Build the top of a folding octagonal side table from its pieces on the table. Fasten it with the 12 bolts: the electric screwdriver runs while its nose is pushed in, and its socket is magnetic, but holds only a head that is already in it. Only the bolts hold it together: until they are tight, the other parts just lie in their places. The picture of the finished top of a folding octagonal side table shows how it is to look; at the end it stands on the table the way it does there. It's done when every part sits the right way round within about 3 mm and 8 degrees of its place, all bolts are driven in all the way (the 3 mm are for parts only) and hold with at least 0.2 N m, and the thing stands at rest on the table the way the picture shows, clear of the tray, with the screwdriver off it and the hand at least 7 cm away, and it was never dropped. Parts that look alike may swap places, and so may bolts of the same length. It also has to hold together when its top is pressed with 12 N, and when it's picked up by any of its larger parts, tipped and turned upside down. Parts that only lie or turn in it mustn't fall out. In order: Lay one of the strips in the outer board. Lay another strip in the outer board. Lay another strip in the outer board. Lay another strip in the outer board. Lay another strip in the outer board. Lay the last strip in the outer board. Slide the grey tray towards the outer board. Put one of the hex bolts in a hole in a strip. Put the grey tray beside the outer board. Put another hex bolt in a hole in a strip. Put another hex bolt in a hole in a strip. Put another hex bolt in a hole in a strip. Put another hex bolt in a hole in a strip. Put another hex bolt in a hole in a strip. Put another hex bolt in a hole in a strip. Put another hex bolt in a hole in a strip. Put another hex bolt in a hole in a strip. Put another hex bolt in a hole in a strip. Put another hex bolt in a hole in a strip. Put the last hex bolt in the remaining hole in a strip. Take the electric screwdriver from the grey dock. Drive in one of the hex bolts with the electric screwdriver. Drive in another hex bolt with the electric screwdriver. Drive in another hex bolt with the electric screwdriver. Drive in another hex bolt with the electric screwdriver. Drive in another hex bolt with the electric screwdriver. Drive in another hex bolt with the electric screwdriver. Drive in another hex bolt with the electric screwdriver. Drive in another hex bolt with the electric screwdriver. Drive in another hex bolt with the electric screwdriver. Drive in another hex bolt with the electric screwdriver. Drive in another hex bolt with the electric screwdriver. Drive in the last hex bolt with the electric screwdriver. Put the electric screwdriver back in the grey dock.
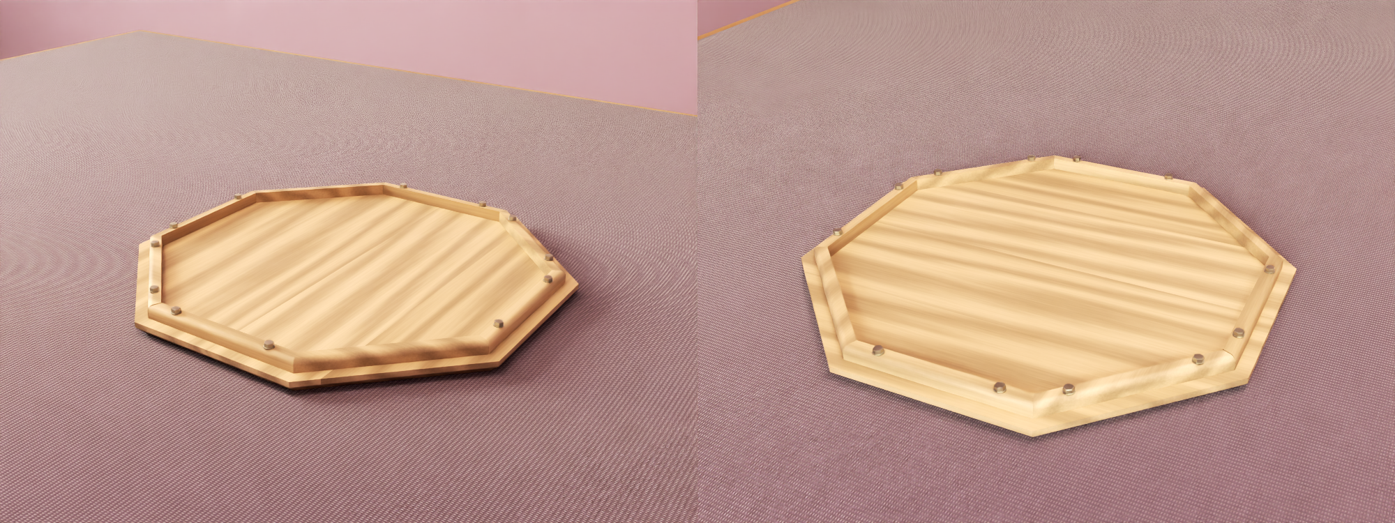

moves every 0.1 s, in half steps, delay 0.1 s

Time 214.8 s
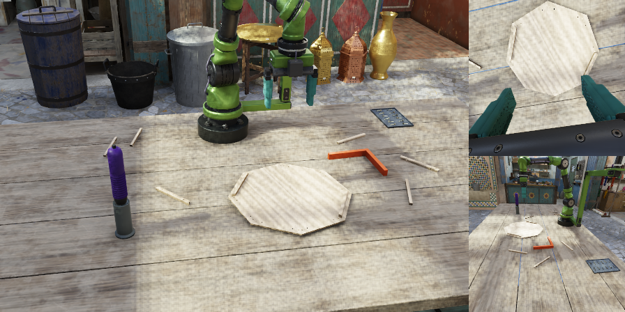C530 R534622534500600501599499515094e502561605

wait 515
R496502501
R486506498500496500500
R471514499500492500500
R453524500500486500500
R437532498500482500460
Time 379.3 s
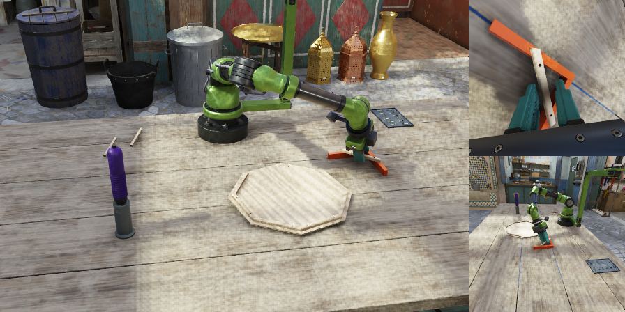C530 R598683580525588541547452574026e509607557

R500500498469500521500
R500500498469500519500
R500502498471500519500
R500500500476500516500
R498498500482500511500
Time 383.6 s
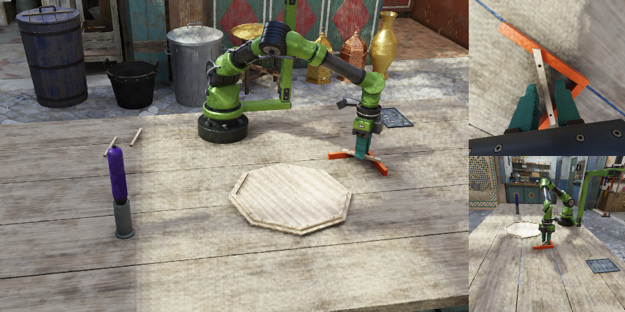C530 R597683580499600500553500585026e527592573

hold
hold
hold
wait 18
R500488500
R500472500
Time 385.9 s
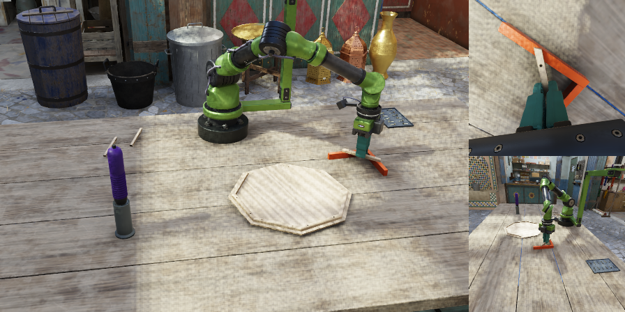C530 R597683580499600500553500585008e527592573

R494460499500506500500
R485456496500512500500
R475462496500520500500
R465474496500528500500
R458484493500534500500e462478502
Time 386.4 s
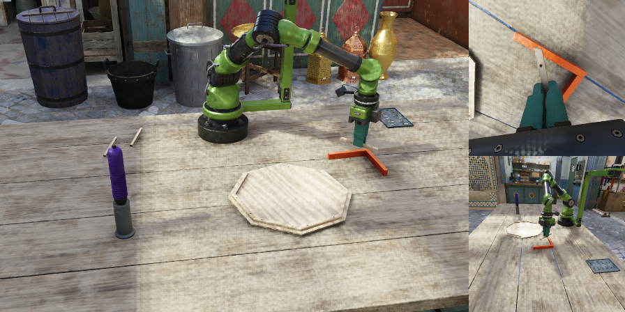C530 R593673579500600500563500578008e522586576

R456490489500536500500
R454494489502538502500
R454494491502538502500
R454494491500538500500
R454494491500538500500
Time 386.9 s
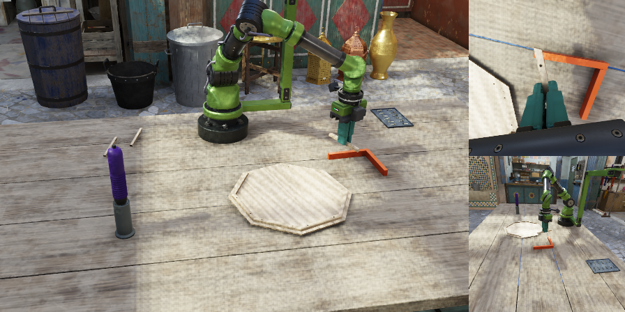C530 R581670577500600501586500551008e512579577

R454494489500538500500
R454496489500538500500
R454498489500538500500e464482516
R454498489500538502500
R454498489500538502500
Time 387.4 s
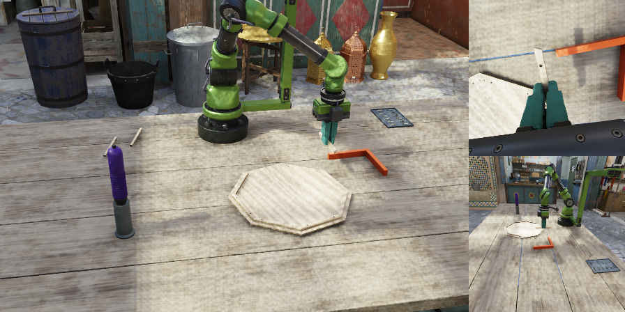C530 R568669574500600500598500517008e502573582

R451500488500538500500
R451502488500538500500
R454504489500538500500
R454506491500538500500
R452506492500538500500e477488520
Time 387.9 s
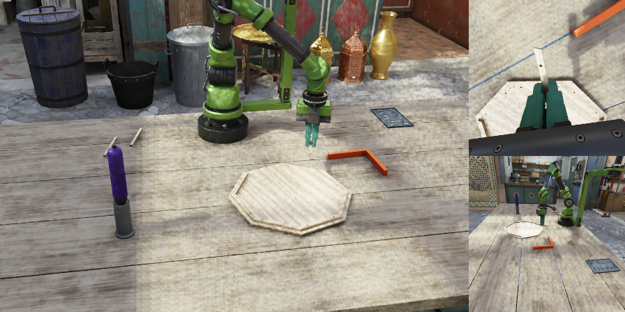C530 R555670571500600500598500481008e495568588

R452506490500538500500
R454506489500538500500
R456506491500538502500
R456508491500538502500
R454510489500538500500
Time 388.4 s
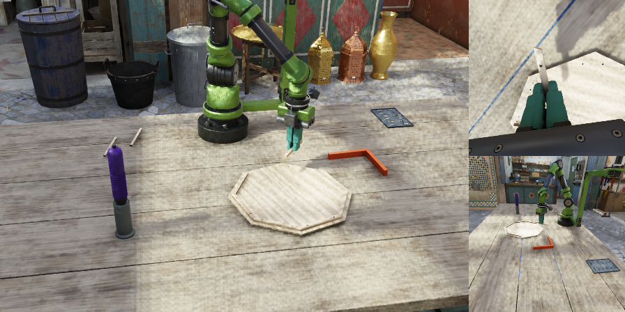C530 R543671568500600500585500447008e490564595

R452510490500538500500
R452510492500538500500
R452512492500538500500
R456512491500536500500
R460512490500532500500
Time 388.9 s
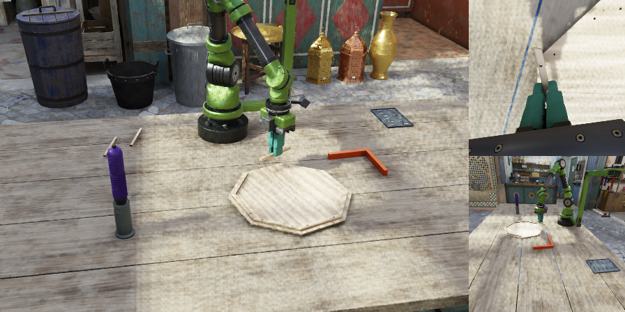C530 R530674566500600500561500421008e487562601

R466516493500526500500
R475522496500520500500e489506486
R488524498500512500500
R496524499
R498520500
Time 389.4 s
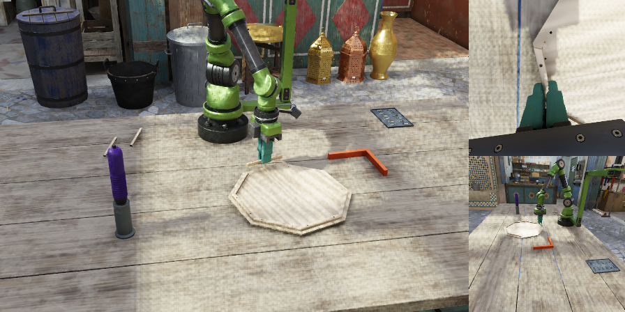C530 R523680564501600501545500410008e485563599

R498512502
R500506500
hold
R500500500
hold
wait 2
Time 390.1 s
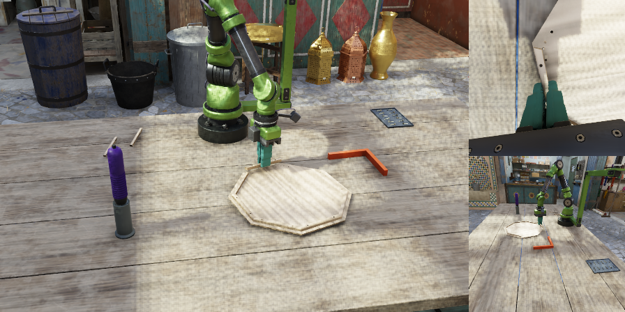C530 R523682564500600500545500411008e486564596

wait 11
R500504500
R500506500500502500500
R502508500
R502508498
R503506493
R503506493
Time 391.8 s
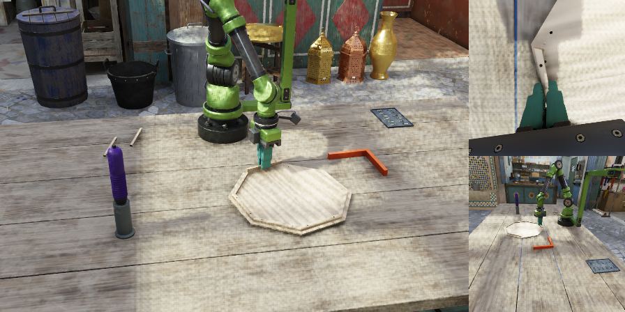C530 R523684564500600500544500410008e486565594

R503506495
R502504498
hold
R500502500
R500504500
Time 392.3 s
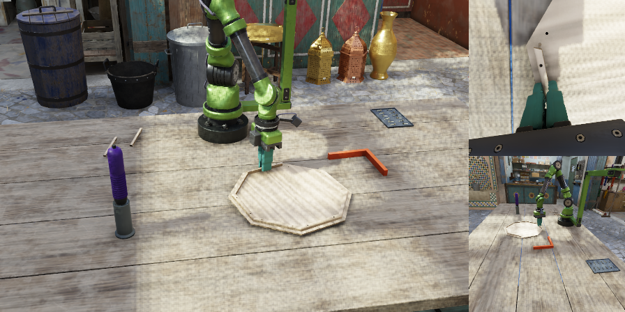C530 R524685563500600500544500410008e486566592

hold
R502504500
R502506500
hold
R500500500
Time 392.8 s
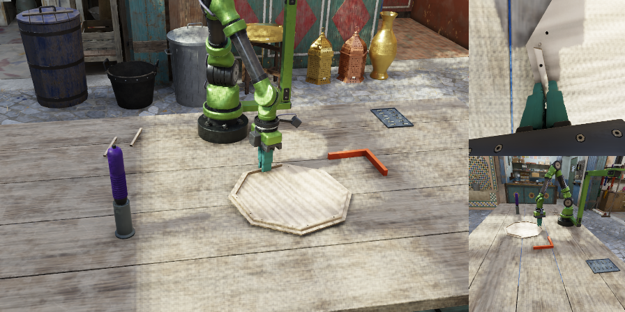C530 R523685563500600500544500410008e486566592

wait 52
R502500500500500500515
R502500500500500500514
hold
hold
hold
hold
hold
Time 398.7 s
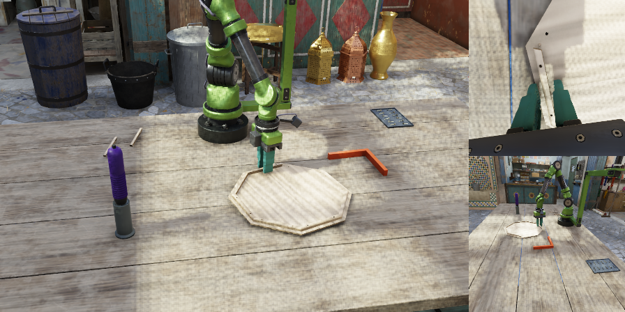C530 R524685563500600500544500410022e487566592

R498488500
R496474499
R485464492500498500500
R469460485500494500500
R445468475500490500500
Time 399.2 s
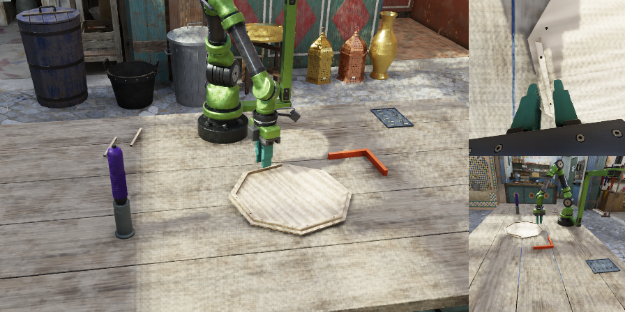C530 R521680562501600500545500411022e485564597

R423478466500488500500
R411484462500484500500
R407486463500482502504
R403486465500482502500
R400486472500482502500e486498512
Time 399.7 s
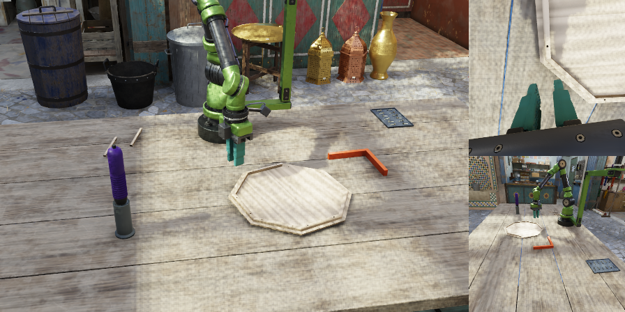C530 R499674553501600501557500418022e478562604

R397486479500480502500e498496512
R396488485500478500500e502498510
R396490495500478500500e499498506
R397492503500476502500e497498507
R399494515500476502500e499498506
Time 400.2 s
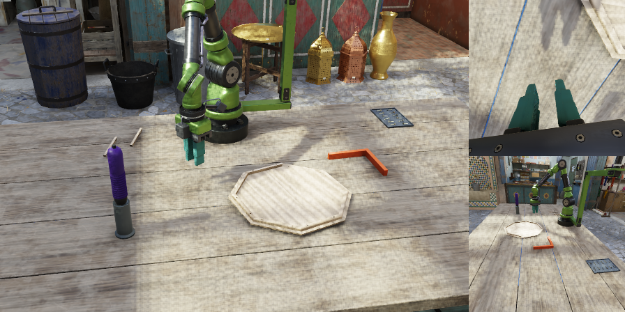C530 R471671549501600501571500430026e476562606

R401496529500476502500e499498508
R407498540500474502500e500498510
R411500549500472500500e500498510
R419504560500474500500e502498510
R428506569500474502500e504496510
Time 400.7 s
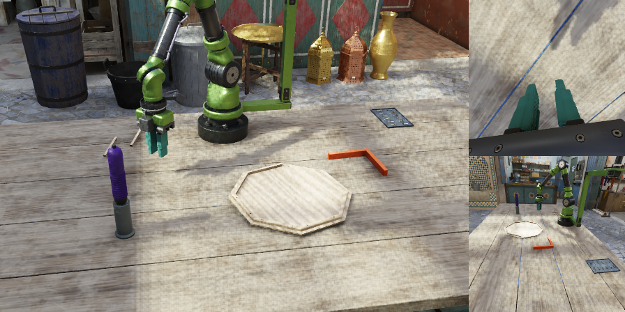C530 R446670559501600500586499449026e475561609

R438508577500476502500
R445508584500478500500e502496514
R450510591500478500500
R459512594502478502500e502498512
R463512595502480502500
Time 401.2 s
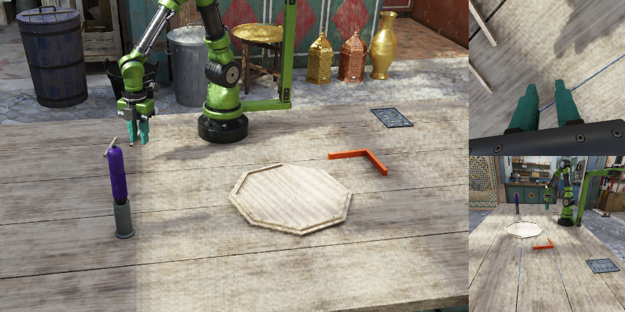C530 R430672581501600500595499468026e475560612

R471512592500482500500e499500504
R475514595500482500500
R482516596502482500500e492502499
R487520591502486500500e487504494
R490522577502488500500e482506489
